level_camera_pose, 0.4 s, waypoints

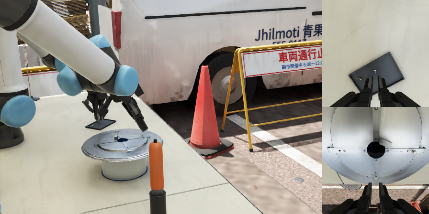R -78 404 1138, 41 90 13, -31 1 95, 15. L -281 512 1558, 1 100 1, 86 -1 52, 10. Camera 557, -1 30 95, 100 4 0
R481601535541590513469501595015 L430628640501600501586499552010

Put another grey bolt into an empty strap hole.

R481601534 L430632640500600501588499548010
